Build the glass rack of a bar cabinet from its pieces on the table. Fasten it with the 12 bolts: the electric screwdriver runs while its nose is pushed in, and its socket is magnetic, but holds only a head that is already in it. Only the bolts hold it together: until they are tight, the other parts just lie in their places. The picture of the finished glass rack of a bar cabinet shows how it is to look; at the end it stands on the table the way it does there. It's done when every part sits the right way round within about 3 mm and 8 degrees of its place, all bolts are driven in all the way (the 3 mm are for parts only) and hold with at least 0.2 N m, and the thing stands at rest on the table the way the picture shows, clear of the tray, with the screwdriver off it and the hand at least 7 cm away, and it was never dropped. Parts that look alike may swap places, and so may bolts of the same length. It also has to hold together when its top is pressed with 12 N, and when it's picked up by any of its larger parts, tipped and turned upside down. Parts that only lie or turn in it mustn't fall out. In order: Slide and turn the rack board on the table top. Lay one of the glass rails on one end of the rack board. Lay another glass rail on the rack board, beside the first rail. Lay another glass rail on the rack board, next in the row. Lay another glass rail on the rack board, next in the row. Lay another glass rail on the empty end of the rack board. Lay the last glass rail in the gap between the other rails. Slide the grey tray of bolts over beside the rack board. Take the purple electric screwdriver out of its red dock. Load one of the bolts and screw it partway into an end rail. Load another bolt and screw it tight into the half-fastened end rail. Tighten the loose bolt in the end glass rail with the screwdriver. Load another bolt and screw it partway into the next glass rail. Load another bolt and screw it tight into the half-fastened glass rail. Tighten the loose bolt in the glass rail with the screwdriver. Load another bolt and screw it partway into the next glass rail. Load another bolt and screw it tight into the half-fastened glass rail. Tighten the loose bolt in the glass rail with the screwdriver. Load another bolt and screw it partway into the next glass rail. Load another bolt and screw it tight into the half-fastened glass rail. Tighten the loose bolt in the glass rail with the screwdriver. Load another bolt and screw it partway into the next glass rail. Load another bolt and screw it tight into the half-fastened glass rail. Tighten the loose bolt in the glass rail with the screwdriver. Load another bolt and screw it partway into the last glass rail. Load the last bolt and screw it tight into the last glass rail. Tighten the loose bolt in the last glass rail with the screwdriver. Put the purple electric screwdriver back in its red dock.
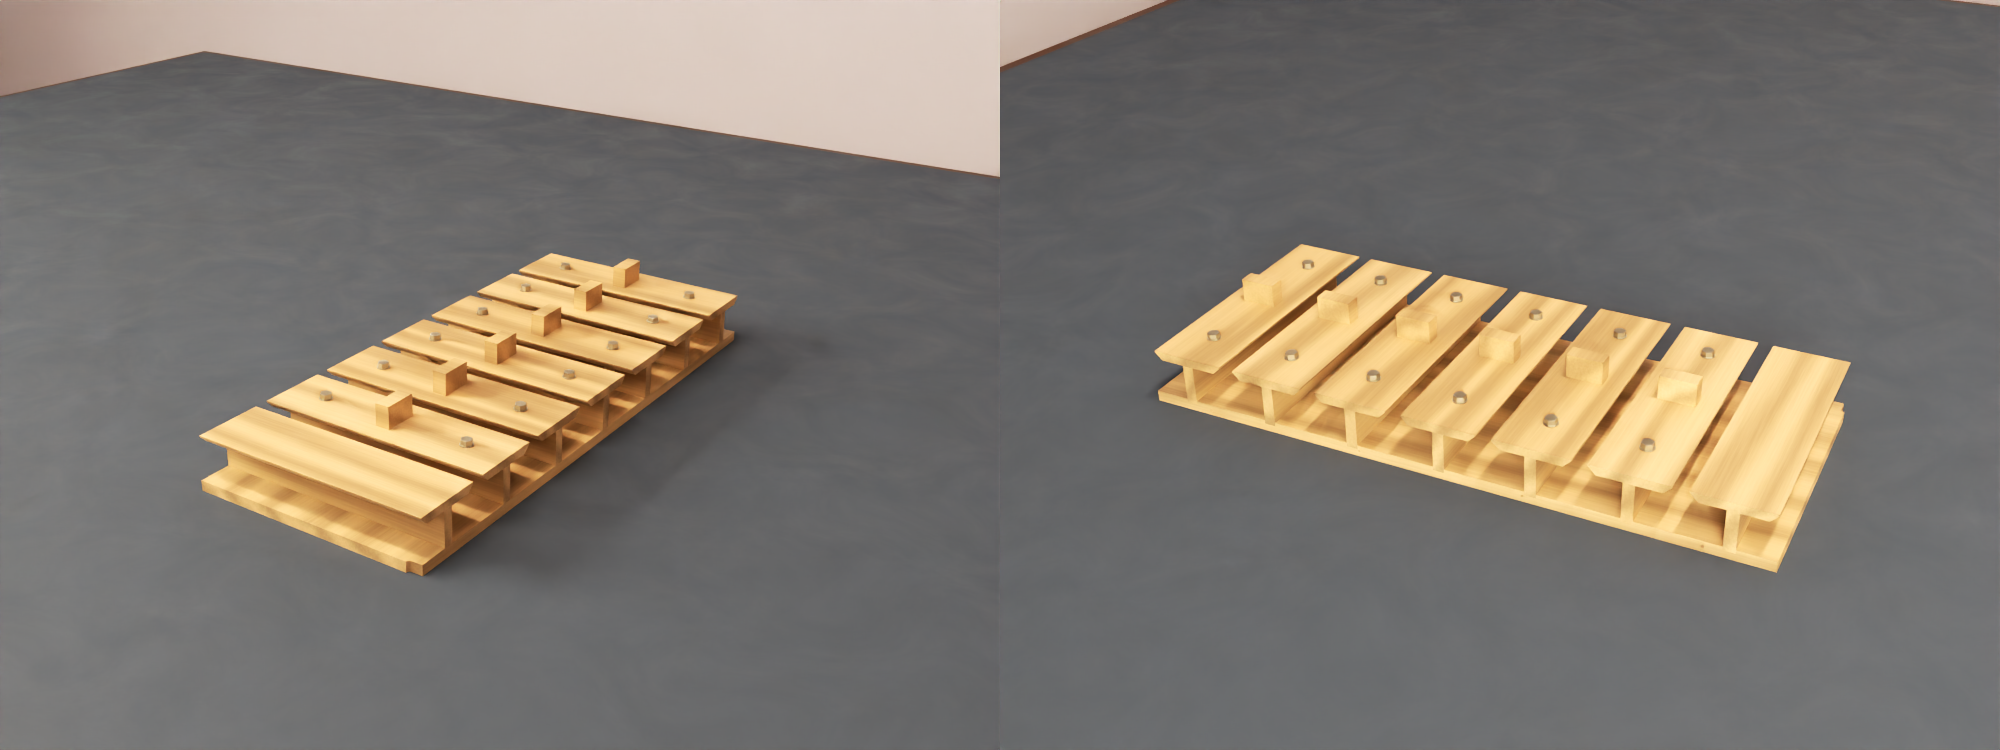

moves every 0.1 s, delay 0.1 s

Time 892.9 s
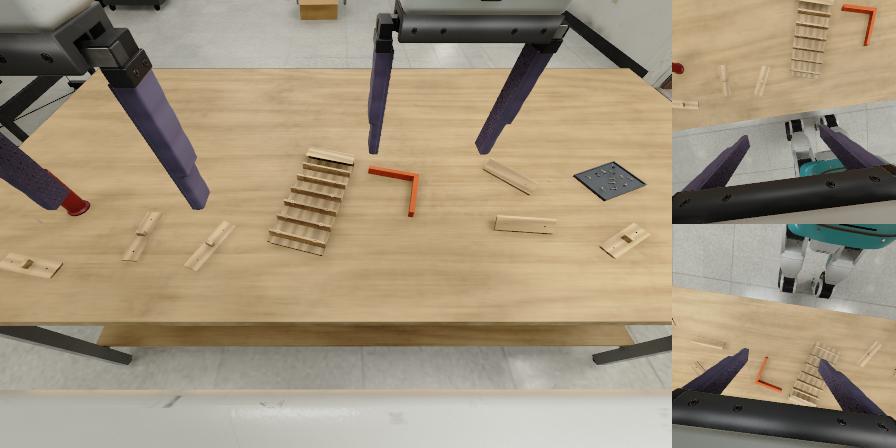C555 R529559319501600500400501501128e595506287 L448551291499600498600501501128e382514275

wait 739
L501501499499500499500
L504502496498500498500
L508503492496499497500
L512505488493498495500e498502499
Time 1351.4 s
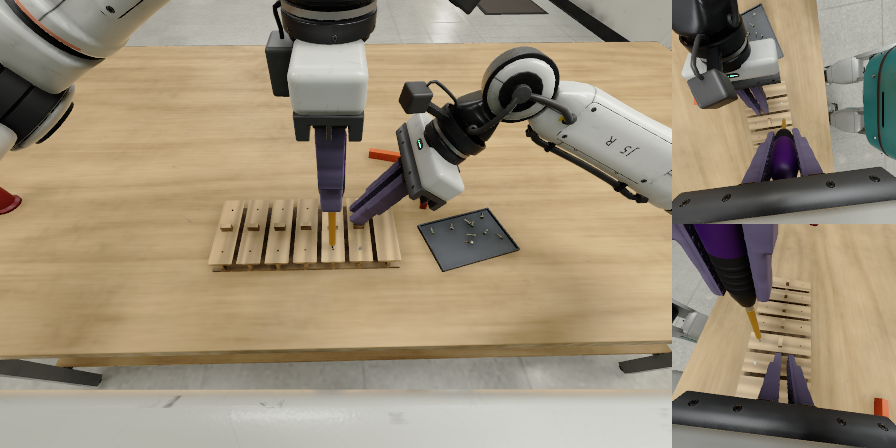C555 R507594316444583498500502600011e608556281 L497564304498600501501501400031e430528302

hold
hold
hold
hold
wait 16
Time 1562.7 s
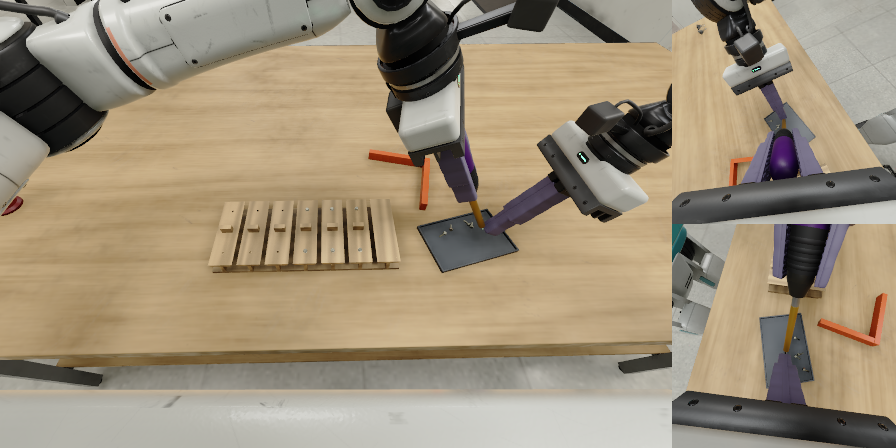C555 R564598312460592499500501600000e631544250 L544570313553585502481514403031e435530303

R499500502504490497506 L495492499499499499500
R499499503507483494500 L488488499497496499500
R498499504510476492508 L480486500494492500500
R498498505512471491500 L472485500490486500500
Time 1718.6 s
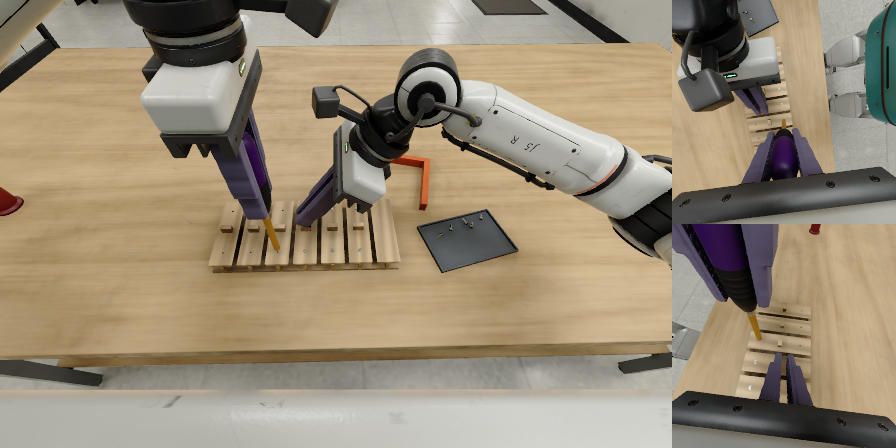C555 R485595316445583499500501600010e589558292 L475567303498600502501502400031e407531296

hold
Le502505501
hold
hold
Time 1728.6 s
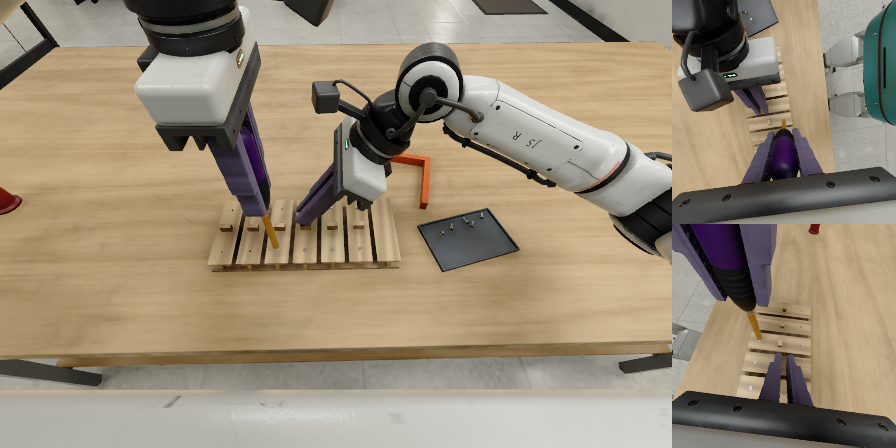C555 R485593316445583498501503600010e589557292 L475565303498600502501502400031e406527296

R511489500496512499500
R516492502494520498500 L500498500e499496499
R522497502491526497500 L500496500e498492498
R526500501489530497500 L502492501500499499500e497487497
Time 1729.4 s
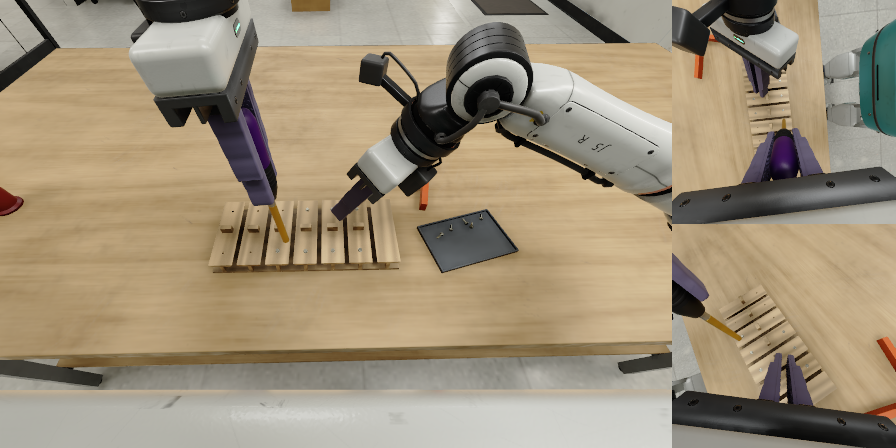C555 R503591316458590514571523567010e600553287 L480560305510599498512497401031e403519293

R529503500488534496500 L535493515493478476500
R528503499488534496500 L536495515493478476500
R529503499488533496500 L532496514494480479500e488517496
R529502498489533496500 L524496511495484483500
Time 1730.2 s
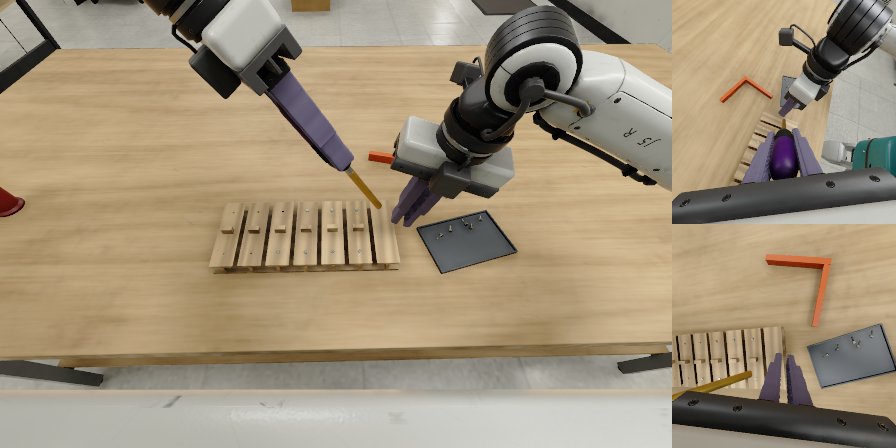C555 R527594315483598510592519467010e606550284 L500557314553585500546471416031e397529291

R528502496488533496500e509488496
R526502496489531496500
R523502497491527496500e508491496
R517502497493520497500e507490496
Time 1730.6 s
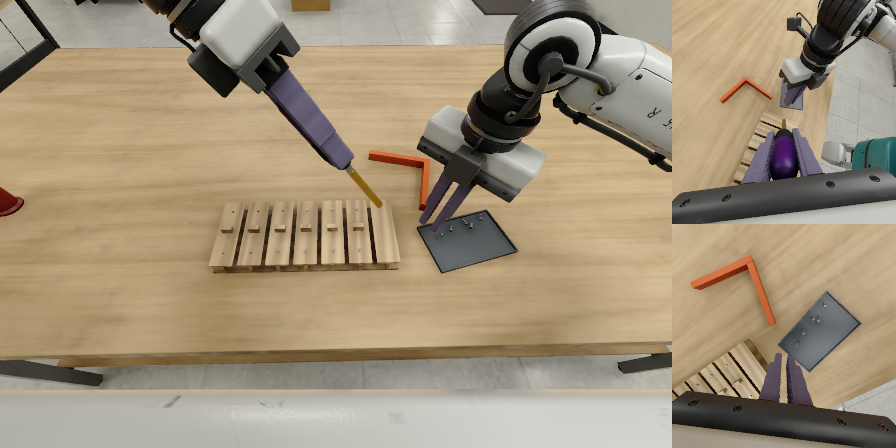C555 R537594313490600501571507430010e609547282 L500557314554584500545471416031e397530291

R511501498495513498500
R506500499498507499500e503494498
hold
hold
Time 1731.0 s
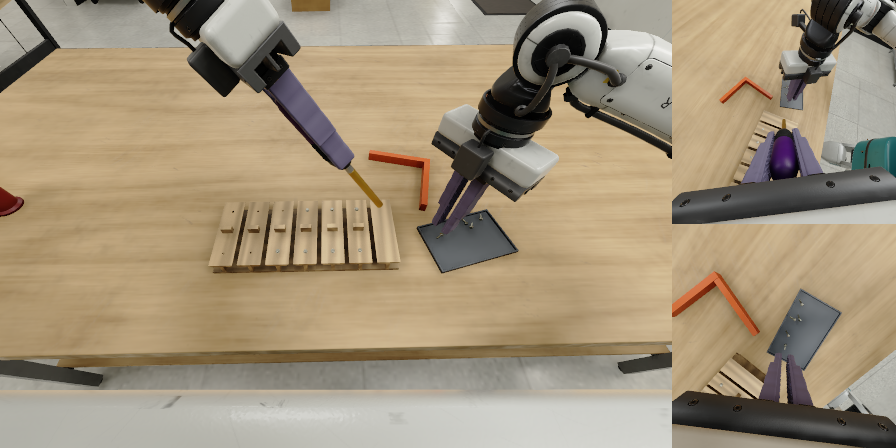C555 R542595313493600497557501418010e611543281 L500557314554584500545471416031e397529291

hold
R500500500500500500500
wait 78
R499501500499500501500
R499503500498499502500
R500506500497498505500
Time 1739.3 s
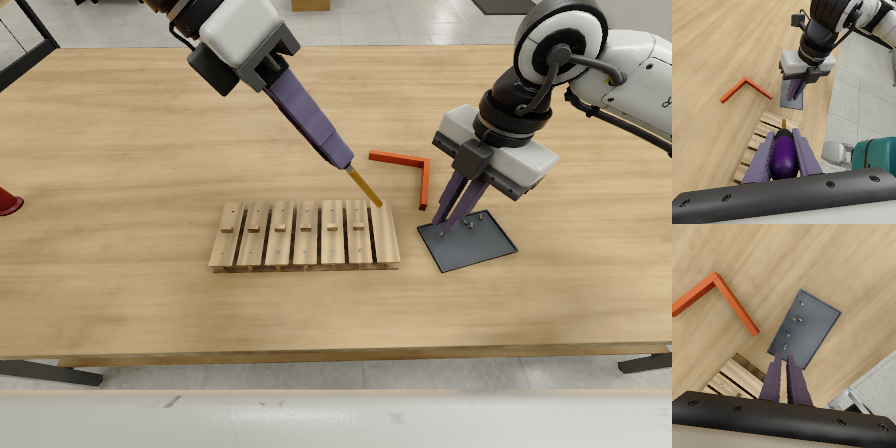C555 R542595313492600496558501418010e612543281 L500557314554584500545471416031e397529291

R500509499494498508500
R500513499492497510500
R500514500493497509500
R499513499495498507500
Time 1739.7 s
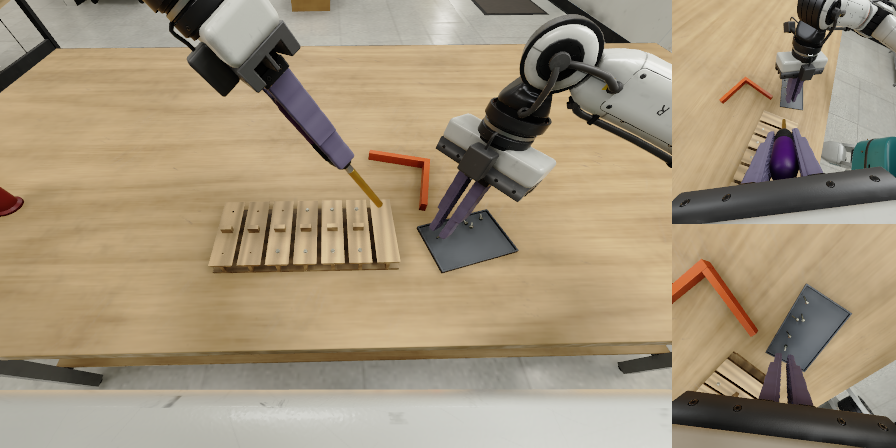C555 R541600313479597485561501421010e614547277 L500557314554584500545471416031e397529291

R499512499497499504500
R500510500
R501507500
R500504500
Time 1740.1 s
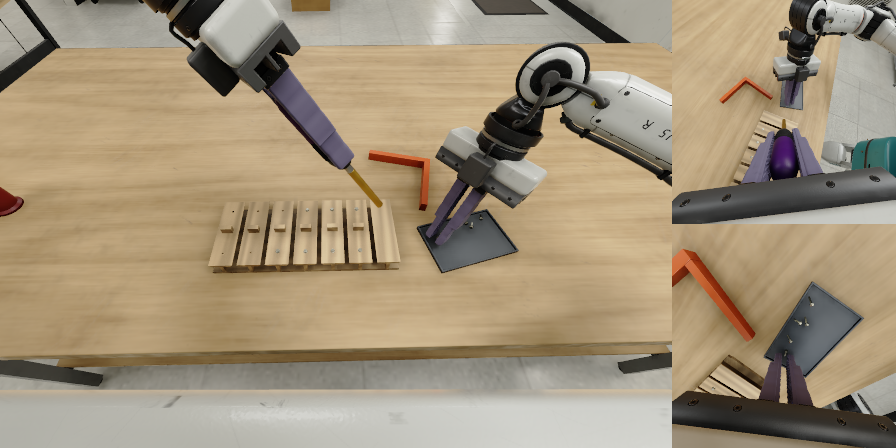C555 R541604312475595482562501421010e614549276 L500557314554584500545471416031e397529291

hold
R500500500500500500496
hold
hold
hold
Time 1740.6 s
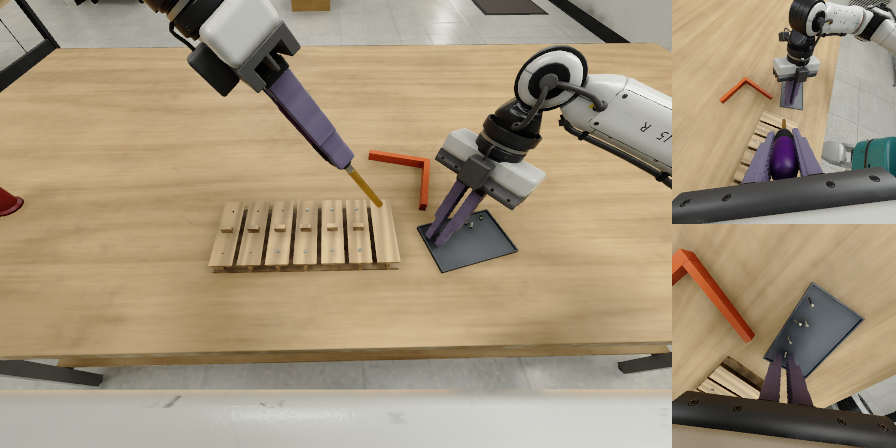C555 R541604312476595482562501421010e614550276 L500557314554584500545471416031e397529291

R500501500500500500497
hold
hold
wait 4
Re498510499
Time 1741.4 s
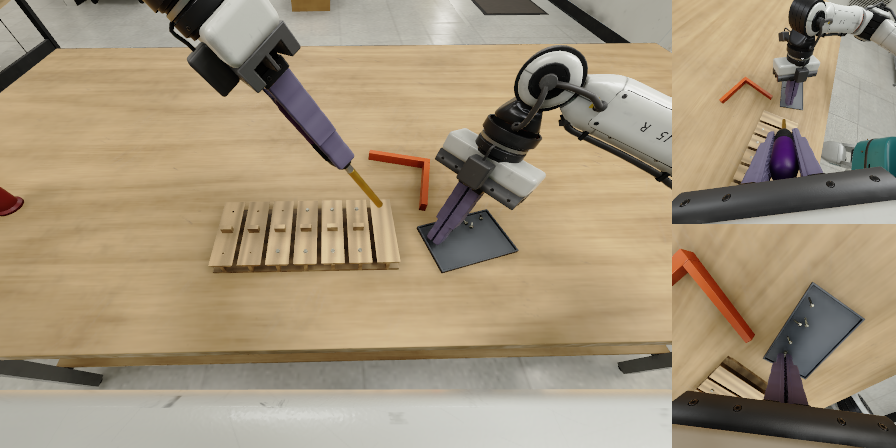C555 R541604313476595482562501421002e614550276 L500557314554584500545471416031e397529291

hold
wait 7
R500500499
R500498499
R500495499501499500500
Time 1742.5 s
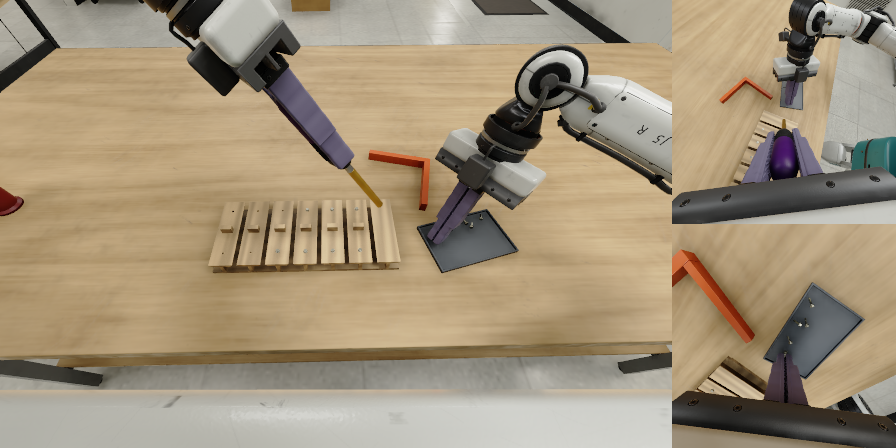C555 R541604312476595482562501421002e614552276 L500557314554584500545471416031e397529291

R501492500503494501500
R503491501505489502500
R506492501507482503500
R508494501510476504500
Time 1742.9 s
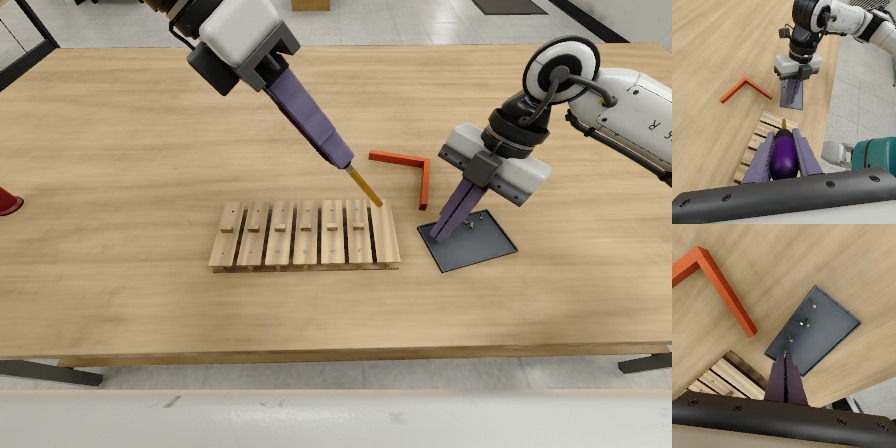C555 R542601312476596484568505427002e615551276 L500557314554584500545471416031e397529291

R510497502512471504500
R511499501513468504500
R511500501514468505500
R510500501514468505500
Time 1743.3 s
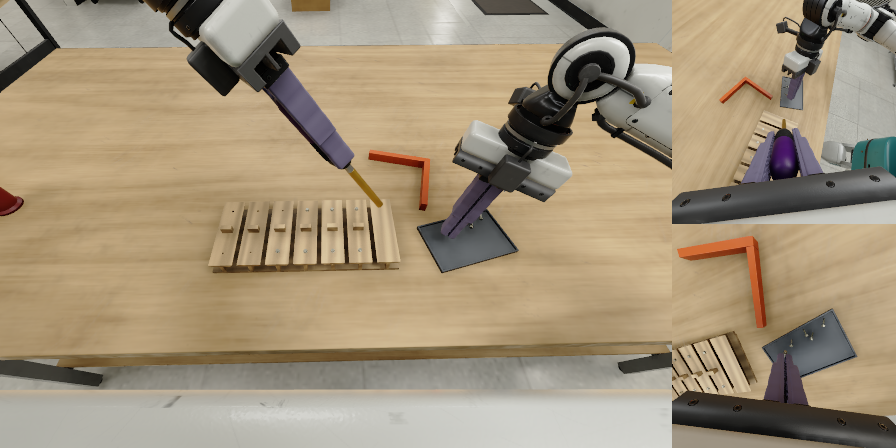C555 R546600312475596490591520464002e618550271 L500557314554584500545471416031e397529291

R510499501514467505500
R510499501513467505500 L501500500
R510498501513468505500 L506500500
R510499501514468505500 L514501500
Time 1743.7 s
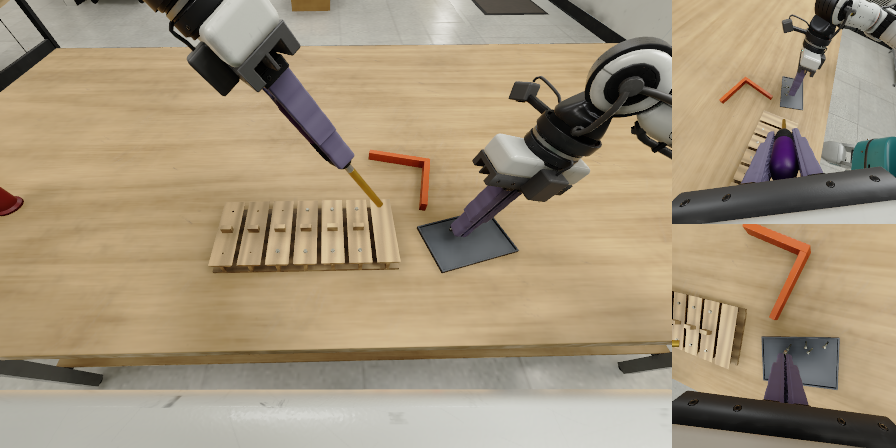C555 R551600312471596497594529516002e624549264 L500557314554584500545471416031e397529291

R510499500514467505500 L526501501e520493511
R510499499514467505500 L538500501
R510498500514467505500 L546501500
R509498499514467505500 L549504500
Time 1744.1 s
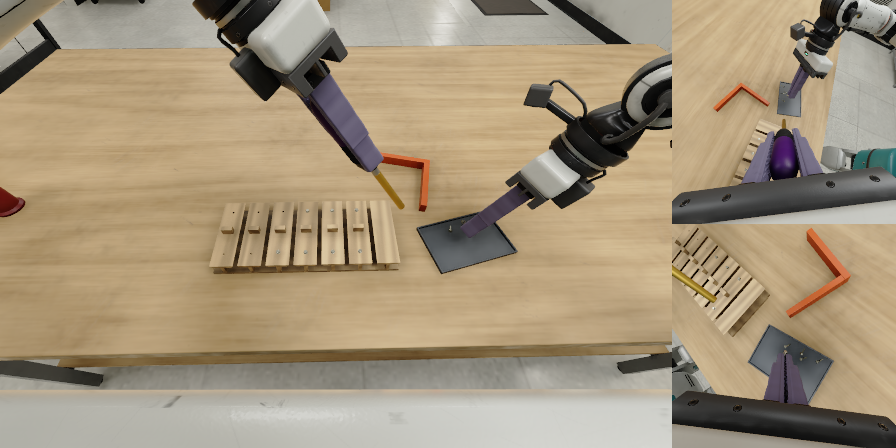C555 R556600312464593502572527564002e629548255 L511558314553585499545471416031e406528296

R509499499514467505500 L549505500
R510499500514468505500 L547505500
R509499500512471504500 L539507500e534496506
R507499499510475503500 L530509500
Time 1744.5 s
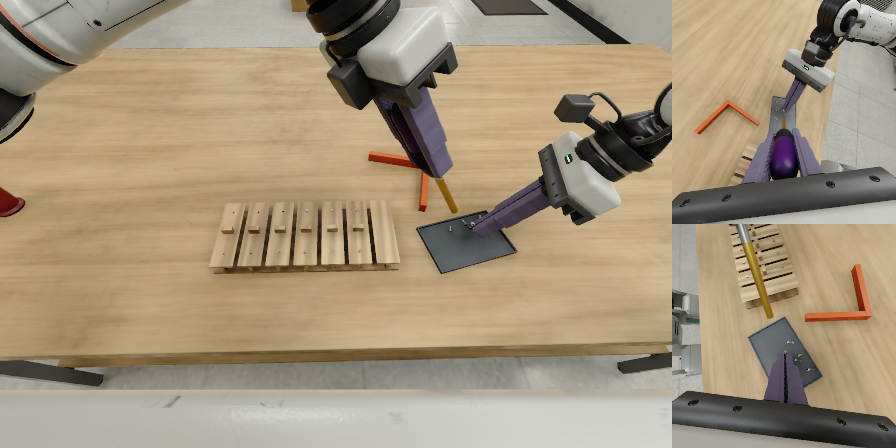C555 R561600312455589501525512596002e631547248 L534561314553585499545471416031e428526302

R505499499508482502500 L518508501
R504499499505488502500 L509506501
R502500499502494501500 L503503500
R500500500
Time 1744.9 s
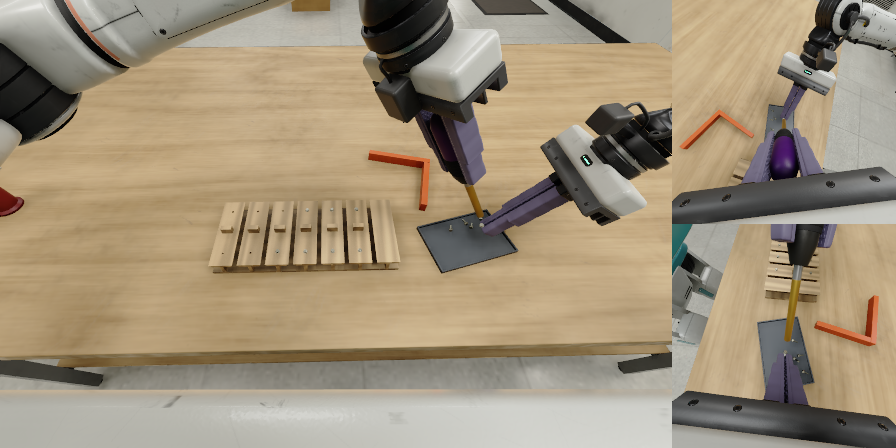C555 R564599312452588499502502600002e632546247 L541564314553585500545471416031e432527302

hold
hold
hold
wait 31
L501502500
